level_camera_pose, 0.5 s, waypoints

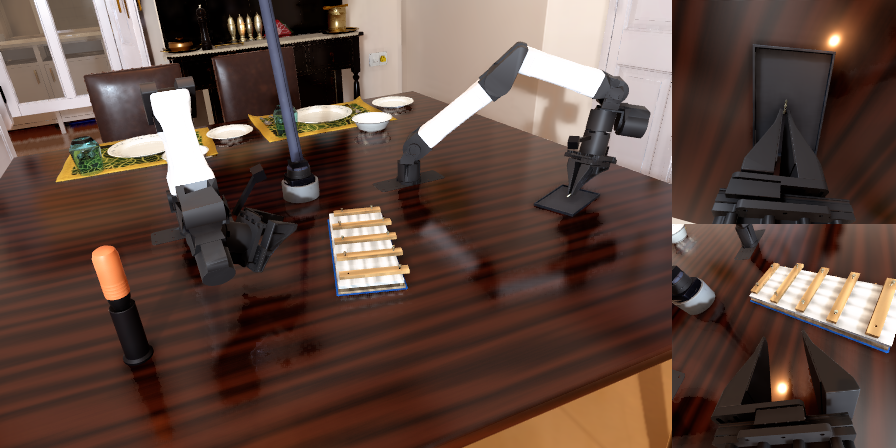R -134 444 873, 64 49 58, 66 3 -75, 45. L 538 513 1087, -21 96 -20, -58 5 81, 6. Camera 542, -3 46 89, 100 7 0
R467611468564549558566503425045 L635628522479596480442505581006

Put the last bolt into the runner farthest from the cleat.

R467611468564550558566503425045 L620621508478593471478524595000
